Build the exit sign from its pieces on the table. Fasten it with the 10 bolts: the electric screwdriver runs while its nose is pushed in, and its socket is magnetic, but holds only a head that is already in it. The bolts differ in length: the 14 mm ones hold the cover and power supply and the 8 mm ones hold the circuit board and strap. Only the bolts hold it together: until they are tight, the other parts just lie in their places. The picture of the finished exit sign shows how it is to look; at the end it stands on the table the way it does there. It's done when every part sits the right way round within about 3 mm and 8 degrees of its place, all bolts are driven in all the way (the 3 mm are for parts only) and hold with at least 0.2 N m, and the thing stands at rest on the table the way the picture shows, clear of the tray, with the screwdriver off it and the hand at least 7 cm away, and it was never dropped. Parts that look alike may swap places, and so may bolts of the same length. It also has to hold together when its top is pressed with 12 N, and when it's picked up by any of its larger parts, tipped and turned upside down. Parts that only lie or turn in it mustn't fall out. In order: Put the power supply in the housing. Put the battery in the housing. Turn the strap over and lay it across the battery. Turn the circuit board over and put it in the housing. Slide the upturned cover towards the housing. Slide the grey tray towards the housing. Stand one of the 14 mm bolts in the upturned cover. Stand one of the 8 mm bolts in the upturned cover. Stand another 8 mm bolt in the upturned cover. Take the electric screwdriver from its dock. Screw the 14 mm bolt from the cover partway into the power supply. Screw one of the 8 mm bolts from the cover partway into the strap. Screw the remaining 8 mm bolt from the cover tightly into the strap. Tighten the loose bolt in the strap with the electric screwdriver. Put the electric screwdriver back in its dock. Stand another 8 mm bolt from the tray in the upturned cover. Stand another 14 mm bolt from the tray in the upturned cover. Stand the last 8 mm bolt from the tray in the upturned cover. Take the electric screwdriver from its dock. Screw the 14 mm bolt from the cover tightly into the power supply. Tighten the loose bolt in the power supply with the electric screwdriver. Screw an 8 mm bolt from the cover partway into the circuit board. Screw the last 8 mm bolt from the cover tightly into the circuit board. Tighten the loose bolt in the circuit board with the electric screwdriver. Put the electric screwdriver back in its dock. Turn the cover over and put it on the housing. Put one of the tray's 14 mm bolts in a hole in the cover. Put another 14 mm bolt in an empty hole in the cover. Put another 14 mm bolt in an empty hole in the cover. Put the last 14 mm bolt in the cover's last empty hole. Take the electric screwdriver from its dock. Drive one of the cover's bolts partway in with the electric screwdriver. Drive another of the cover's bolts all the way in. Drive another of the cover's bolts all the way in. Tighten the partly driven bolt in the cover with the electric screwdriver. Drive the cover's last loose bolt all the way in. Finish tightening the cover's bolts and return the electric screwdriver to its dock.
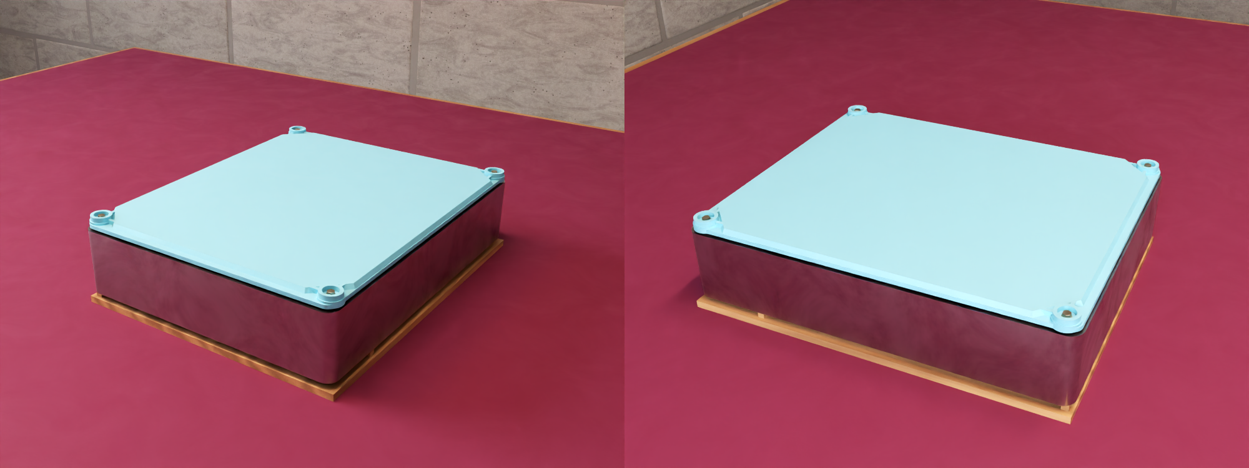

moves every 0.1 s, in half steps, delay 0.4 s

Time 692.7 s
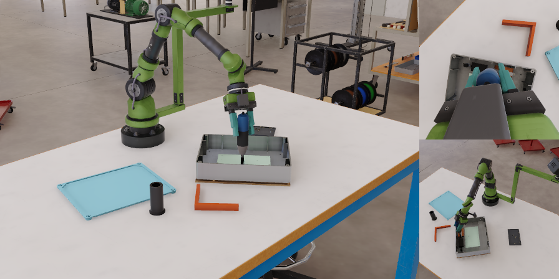C523 R532661635513588454404500474042e468578704

hold
hold
hold
R499508502
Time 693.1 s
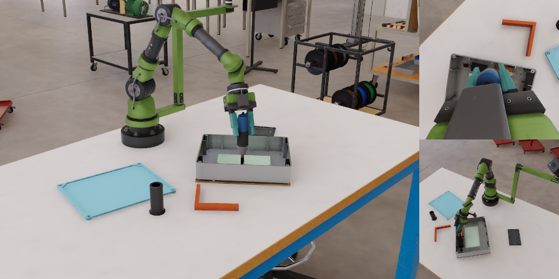C523 R531662635513588454404500474042e468578704

R499508502502504501500
hold
R499508502
hold
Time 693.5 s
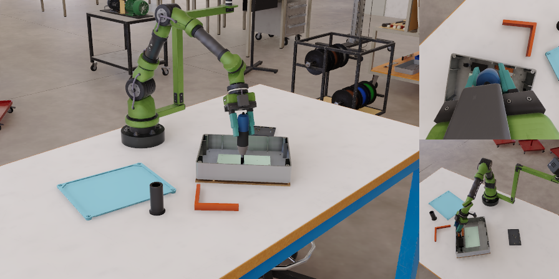C523 R532662635513588454404500473042e468578704

hold
hold
hold
hold
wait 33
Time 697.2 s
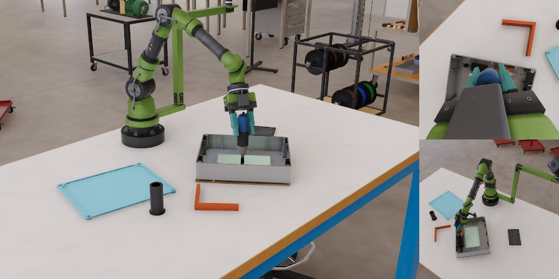C523 R532662635512588454403500474041e469578704

hold
hold
hold
hold
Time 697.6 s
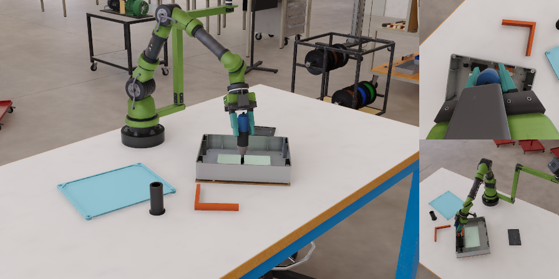C523 R532662635512588454403500474041e469578704

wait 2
R500500500
R500488500
R500478500
R498462500
R499442502
R497428503
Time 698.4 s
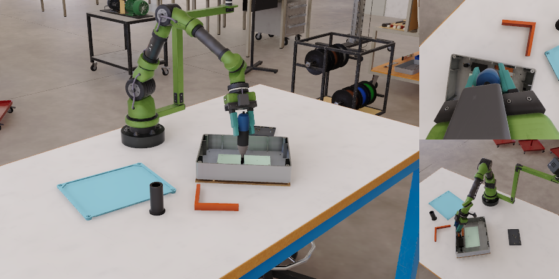C523 R532661635512588454403500474041e469578704

R468434504
R433452504
R410478503
R406498504
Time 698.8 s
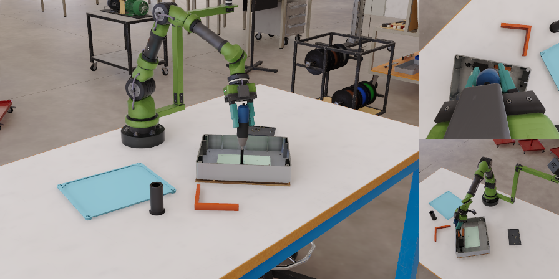C523 R531650635512589455403499474041e465576706

R429522503
R461540501
R484544502
R494536501
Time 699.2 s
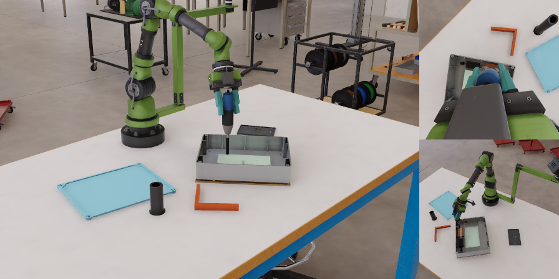C523 R514644636512588455403500474041e452572712

R500520502
hold
hold
R500498500
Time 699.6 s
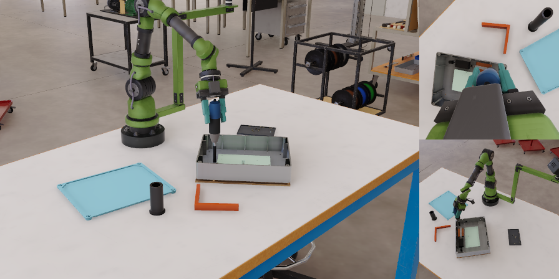C523 R509653636512588455403500474041e451572712

hold
hold
hold
hold
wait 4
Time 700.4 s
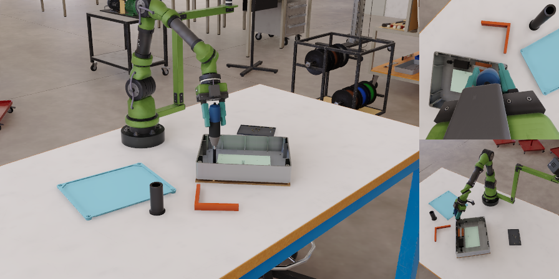C523 R509654636512588455403500474041e451572711

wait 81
R500500500
R498506500
R497512503
R497514503
R499514502
R500512502
R500508502
hold
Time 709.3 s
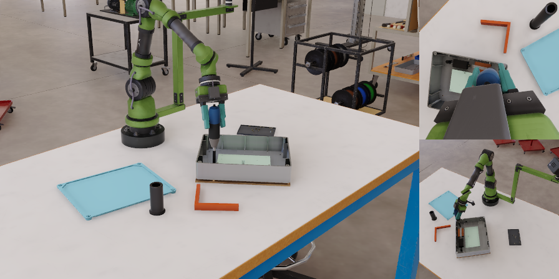C523 R508657636512588455403500474041e451572711

hold
hold
hold
hold
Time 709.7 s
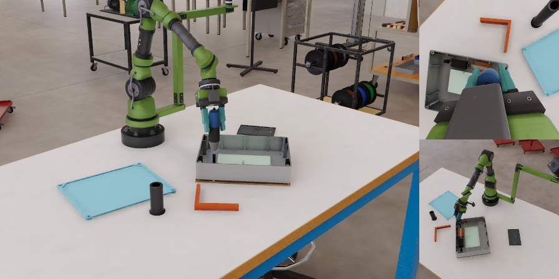C523 R508659637512588455403500474041e452572711

hold
R500502500
R500506500
R500508500
R498508500
R498508500
R498508500
R499510502
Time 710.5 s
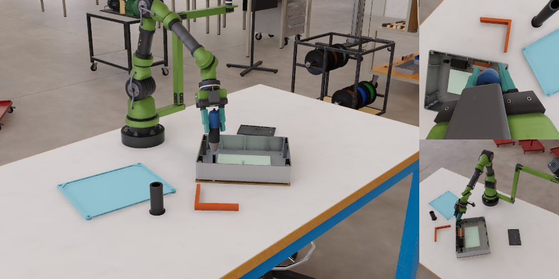C523 R508660637512588455403500474041e453572710

R499512502
R497512503
R497514503
hold
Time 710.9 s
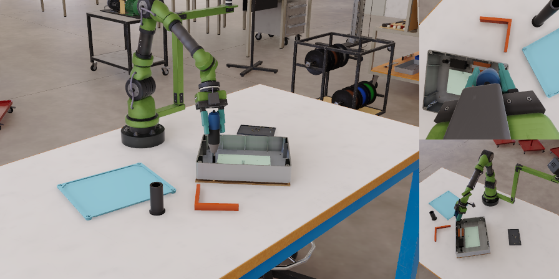C523 R508661636512588455403500474041e453572710

hold
hold
hold
hold
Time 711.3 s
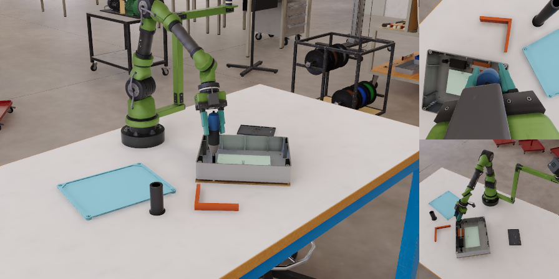C523 R508661637512588454403500474041e453572710

hold
hold
hold
hold
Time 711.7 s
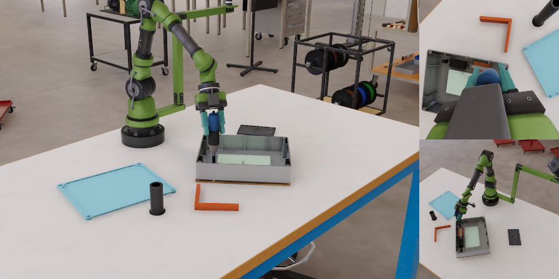C523 R508662637512588454403500474041e453572710

hold
hold
hold
hold
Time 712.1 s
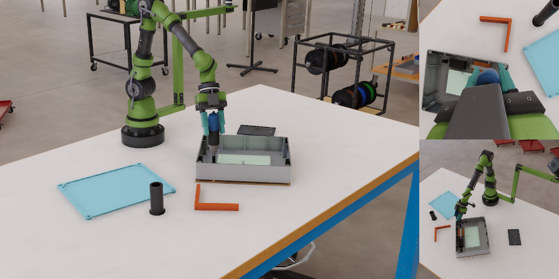C523 R508662637512588454403500474041e453572710

R498510500
hold
hold
hold
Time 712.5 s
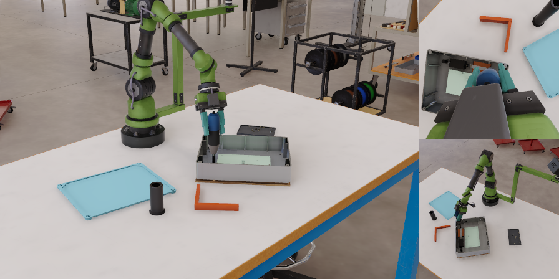C523 R508662637512588454403500474041e453572710

R497510503
hold
hold
hold
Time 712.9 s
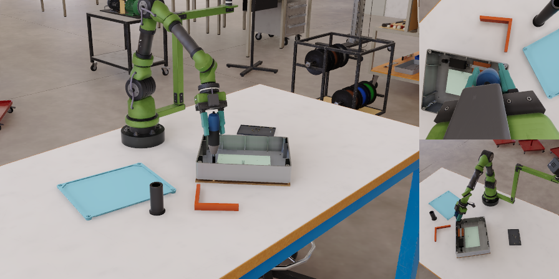C523 R508662637513588455404500473041e453572710

hold
hold
hold
hold
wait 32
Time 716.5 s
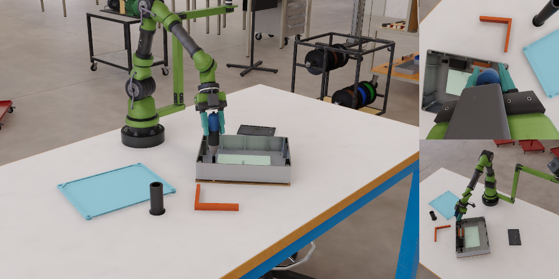C523 R508662637512588454403500474041e453572710

hold
hold
hold
hold
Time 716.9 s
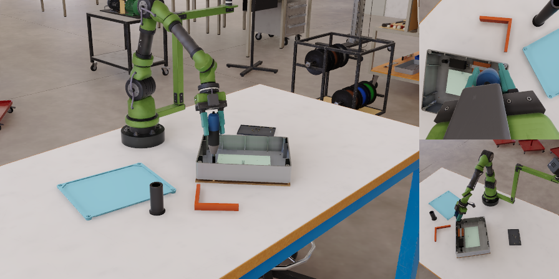C523 R508662637512588454403500474041e453572710

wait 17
R499506502
R500498500
R502488500
R502476500
R502454500
R500430500
R514424497
R550442492
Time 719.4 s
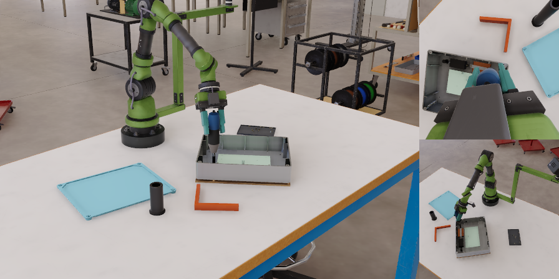C523 R508659637512588455403499474041e452572711

R582466491
R598486487
R591506486498500500500
R562534491
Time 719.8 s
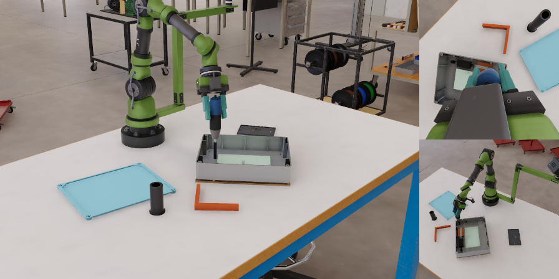C523 R513646636512589455403500474041e451572712

R530548497
R508544500
R500530502
R498514500
